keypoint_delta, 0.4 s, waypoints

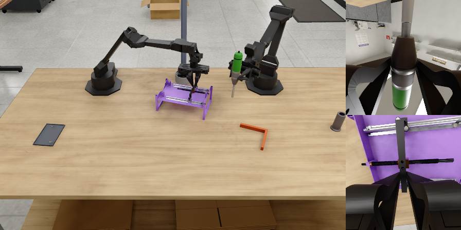R 102 826 1269, 8 100 -2, -95 8 31, 10. L 268 689 1125, -61 -9 -79, 79 0 -61, 36. Camera 956, -1 63 78, 100 1 0

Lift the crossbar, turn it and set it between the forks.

R500496500490502503508500497 L500500500492500506508500493
